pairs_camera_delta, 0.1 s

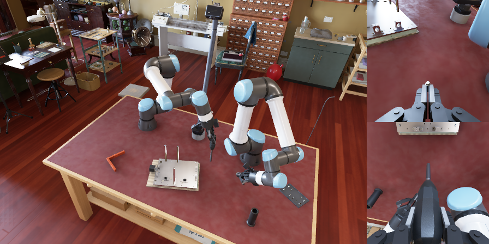R 168 92 1393, 31 78 54, 9 -59 80, 32. L 340 318 1478, -54 8 84, 67 -57 48, 2. Camera 1252, 2 -79 -61

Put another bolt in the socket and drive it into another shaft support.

R: position x=+0 y=-1 z=+0 grip=-10 | L: position x=-37 y=-6 z=+2 rotation rx=+3.3 ry=-0.2 rz=+8.4 grip=-1
